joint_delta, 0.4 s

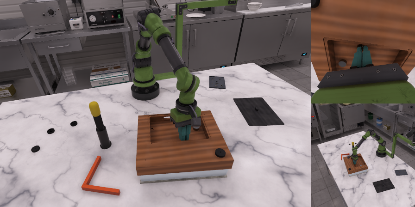R joints -3 36 8 86 -27 65 167, 489 59 91, 6 -4 -100, 16 -99 5, 6. Camera 941 -127 592, -80 16 -58, 23 97 -5

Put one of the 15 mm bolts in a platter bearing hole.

R500500500500500500500515
